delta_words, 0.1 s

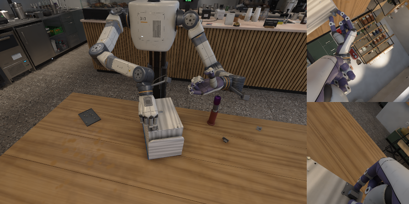R -4 499 469, 3 100 -4, 17 -4 -98, 9, tips 14 31 124, 15 66 126, 6 44 74, -10 40 66, -21 39 60. L 170 288 519, -64 -74 -22, 73 -67 13, 33, tips 15 -14 109, 15 -80 110, 7 -44 74, -10 -40 66, -21 -39 59. Base. Camera 712, 0 62 79, 100 0 0

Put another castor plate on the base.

R up 17 near 1 open 1t500500500i500500499m500500499r500500499l500500500 L right 0 open 1t500500500i500500500m500500499r500500499l500500500 B500500500
